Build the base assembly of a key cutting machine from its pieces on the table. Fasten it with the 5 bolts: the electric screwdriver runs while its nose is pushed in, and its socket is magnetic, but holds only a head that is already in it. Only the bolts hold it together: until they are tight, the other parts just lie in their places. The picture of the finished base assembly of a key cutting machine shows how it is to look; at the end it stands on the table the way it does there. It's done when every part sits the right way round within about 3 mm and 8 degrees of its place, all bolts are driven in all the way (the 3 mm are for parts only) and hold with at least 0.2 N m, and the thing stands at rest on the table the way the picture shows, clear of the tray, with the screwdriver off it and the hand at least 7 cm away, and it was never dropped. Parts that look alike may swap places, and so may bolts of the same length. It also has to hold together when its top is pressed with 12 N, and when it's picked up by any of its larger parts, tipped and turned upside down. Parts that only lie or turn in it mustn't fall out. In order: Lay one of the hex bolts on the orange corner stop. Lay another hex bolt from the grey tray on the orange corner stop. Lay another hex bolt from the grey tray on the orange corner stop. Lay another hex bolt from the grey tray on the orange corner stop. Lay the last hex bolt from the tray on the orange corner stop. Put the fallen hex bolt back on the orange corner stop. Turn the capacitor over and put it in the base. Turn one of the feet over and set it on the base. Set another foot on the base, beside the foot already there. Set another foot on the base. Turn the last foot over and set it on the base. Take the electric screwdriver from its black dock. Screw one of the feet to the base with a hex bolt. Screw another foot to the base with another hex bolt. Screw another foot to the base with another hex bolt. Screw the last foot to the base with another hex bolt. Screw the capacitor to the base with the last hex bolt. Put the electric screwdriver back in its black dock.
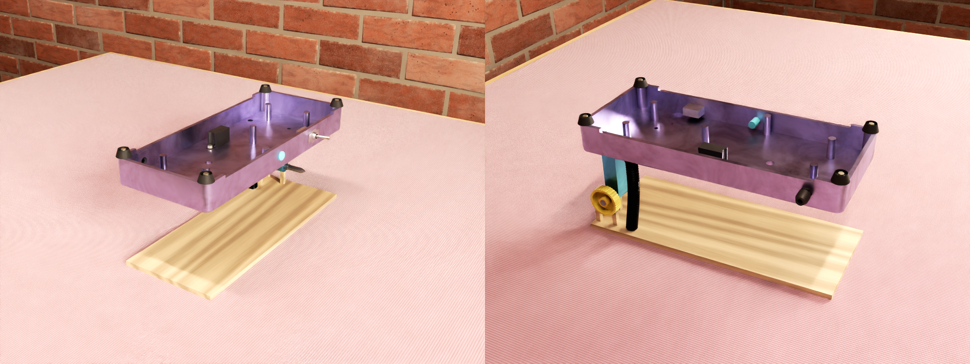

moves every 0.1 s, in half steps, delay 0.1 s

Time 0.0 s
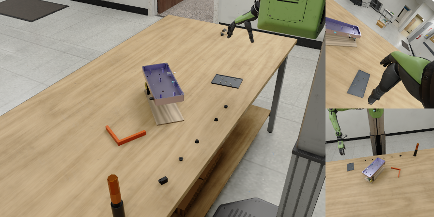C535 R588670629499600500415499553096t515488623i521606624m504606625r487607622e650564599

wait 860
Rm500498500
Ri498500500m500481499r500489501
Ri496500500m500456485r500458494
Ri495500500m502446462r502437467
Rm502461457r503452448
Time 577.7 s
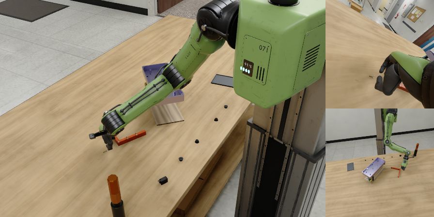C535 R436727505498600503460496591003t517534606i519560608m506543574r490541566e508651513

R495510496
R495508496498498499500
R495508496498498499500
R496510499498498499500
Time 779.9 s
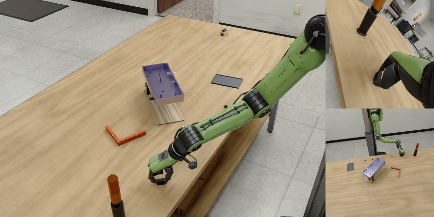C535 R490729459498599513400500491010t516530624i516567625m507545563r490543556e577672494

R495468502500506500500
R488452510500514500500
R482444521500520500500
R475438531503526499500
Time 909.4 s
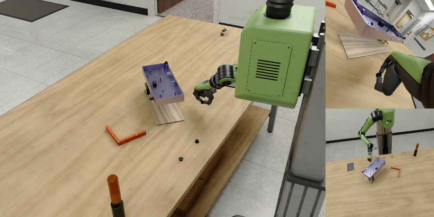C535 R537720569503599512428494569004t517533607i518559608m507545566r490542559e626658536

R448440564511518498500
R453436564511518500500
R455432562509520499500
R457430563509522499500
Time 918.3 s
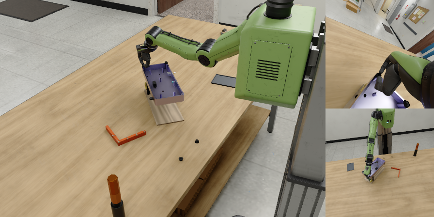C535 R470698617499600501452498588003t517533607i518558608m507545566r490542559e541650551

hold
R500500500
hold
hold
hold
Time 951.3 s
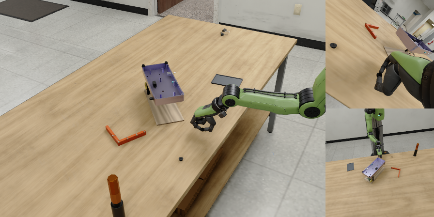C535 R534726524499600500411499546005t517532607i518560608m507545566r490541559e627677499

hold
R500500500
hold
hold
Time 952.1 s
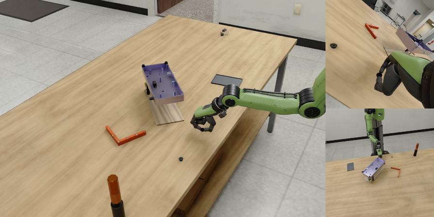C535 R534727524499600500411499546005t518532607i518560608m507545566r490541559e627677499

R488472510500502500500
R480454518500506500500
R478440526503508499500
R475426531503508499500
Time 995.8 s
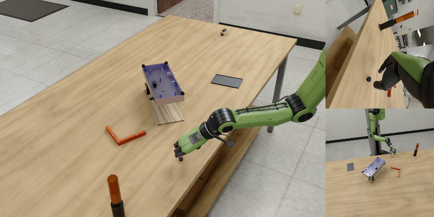C535 R511720486468582547417500444017t515524625i515569625m506544574r490540566e615677495

hold
R499498502500500500500
hold
hold
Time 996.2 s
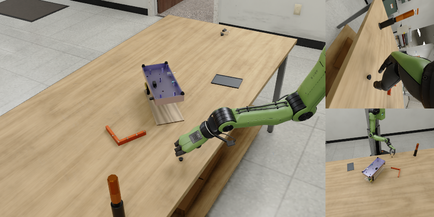C535 R511720487468582547417500444017t515524625i515569625m506544574r490540566e616677495

hold
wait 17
R500504500503496503500
R497510501506490507500
R497514501511484511500
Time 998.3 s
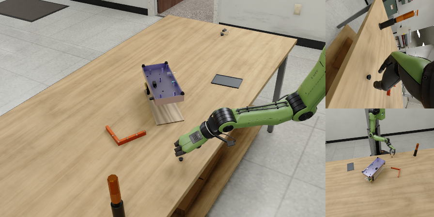C535 R511721487466581548418500442017t515524625i515569625m506544574r490540566e616677496

R497516501512480513500
R497518501516478514500
R497516501517476517500
R502516501516478519500
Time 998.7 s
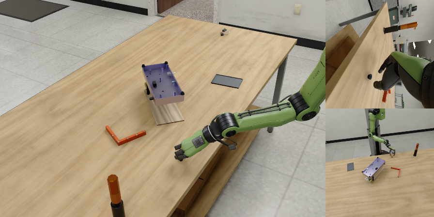C535 R509724488451572550428499430017t515524625i515569625m506544574r490540566e619678496

R504516501518478520500
R504514500519480518500
R507514498517482517500
R506514500513486516500
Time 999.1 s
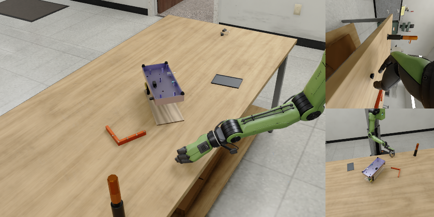C535 R509727488434557549441500420017t515524625i515569625m506544574r490540566e623678497

R506514500510488512500
R506514500509492510500
R504514500505494508500
R503512499502496505500
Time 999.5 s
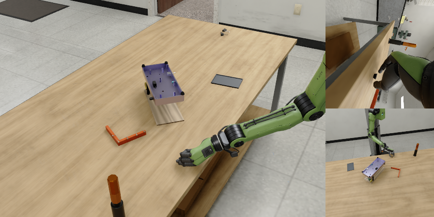C535 R510729488425547547447501415017t515524625i515569625m506544574r490540566e625678496

R501510498501498503500
hold
hold
hold
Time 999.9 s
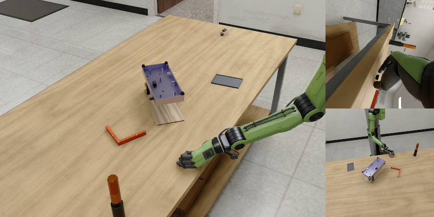C535 R510731488424545546448501414017t515524625i515569625m506544574r490540566e625678495

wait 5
R502500501
R501500503502500501500
hold
hold
hold
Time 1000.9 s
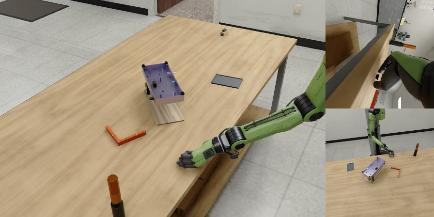C535 R510731488423544547449501414017t515524625i515569625m506544574r490540566e625678496

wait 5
Rt500506500i500495500
hold
Rt500506500i500495500
Rt500505500i500495500
Rt500505500i500495500
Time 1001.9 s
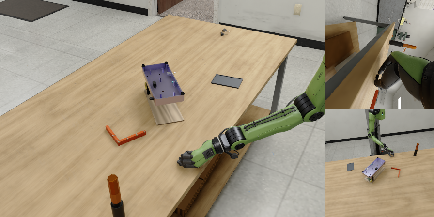C535 R510731488423544547449501414009t515530625i516564625m506544574r490540566e625678496

Rt500505500i501495500
Rt500503499i500496499
Rt500504498i500495498m500500497r500500498
Rt500507498i500493498r500500497
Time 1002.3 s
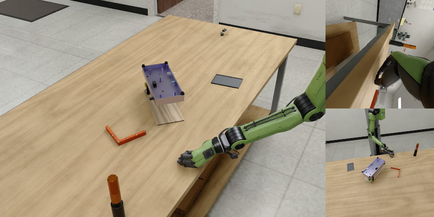C535 R510731488423544547449501414005t515532625i516562626m506544574r490540566e625678496

Ri501494499m500500497r500500497
Rm500500497r500500497
Rr500501498
Rm500500498
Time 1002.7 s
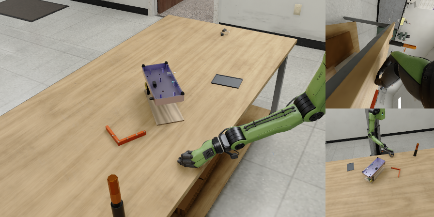C535 R510731488423544547449501414005t515533625i515561626m506544570r490540562e625678496

Ri501493498r500501499
hold
hold
Rt501507498i501494498
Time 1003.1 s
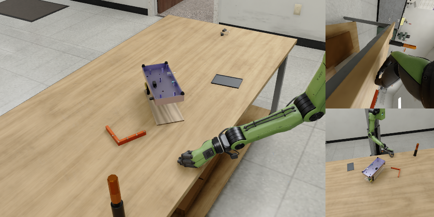C535 R510731488423544547449501414005t515533625i516561626m506544569r490542561e625678496

hold
hold
hold
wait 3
R498492499497502497500
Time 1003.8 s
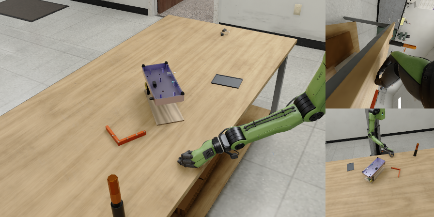C535 R510731488423544547449501414004t515533625i516561626m506544569r490542561e625678496

R496486500495506492500
R493488502490510486500
R492490499485516484500
R494492500482518480500
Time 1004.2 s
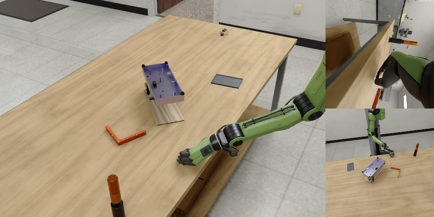C535 R509729489430553548443500417004t515533625i516561626m506544569r490542561e624678496

R496492500482520479500t502506499
R496492499482522480500
R496494499480524480500
R497494501479526482500t500507498
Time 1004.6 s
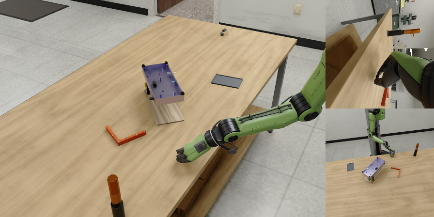C535 R509728488447569549431499428005t516533625i516561626m506544569r490542561e621678496

R497494501480526484500
R497494501480526486500
R498496499480526486500
R497496501481526489500
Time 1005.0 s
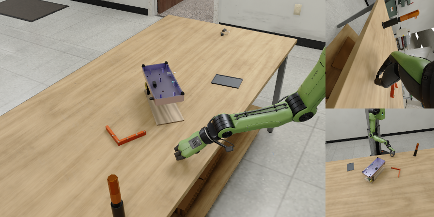C535 R510728488466582546418498443005t516533625i516561626m506544569r490542561e616678495

R497496501481528489500
R499498502480528490500
R497498501479528492500
R497498503481530493500
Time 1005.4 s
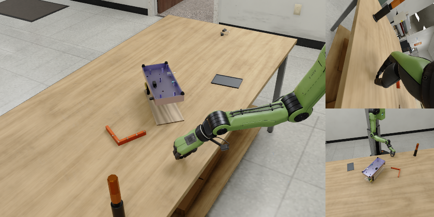C535 R510728488482591538408497462004t516533625i516561626m506544569r490542561e612677494

R497496503481530495500
R499496502480530497500
R501498503480530497500
R499498502482530497500
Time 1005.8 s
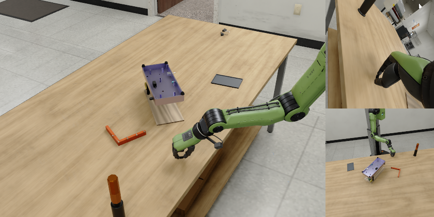C535 R510727488493596526401497485004t516533625i516561626m506544569r490542561e609676494

R499498502481528499500
R500498504480530501500
R500498504480530501500
R501500503480530501500
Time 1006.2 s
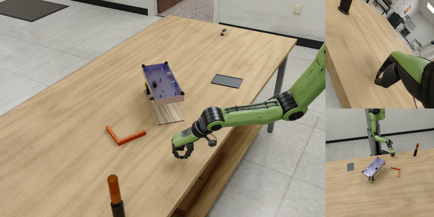C535 R511727488498599513400497508004t516533625i516561626m506544569r490542561e607676494

R499500502482530504500
R499500504481528506500
R500502504480528508500
R500502504480528508500
